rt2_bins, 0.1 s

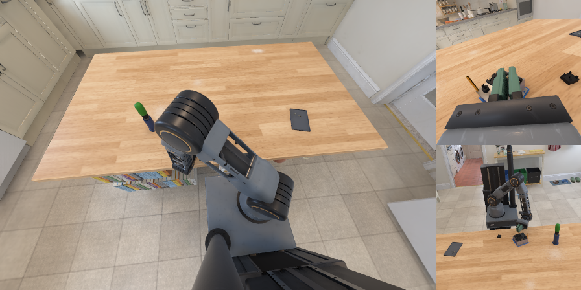R 387 177 89, 86 -51 -3, -51 -86 1, 7. Base. Camera 4 159 654, 47 -5 -88, -11 -99 0

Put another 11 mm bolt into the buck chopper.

0 129 128 127 128 128 128 255 128 128 128
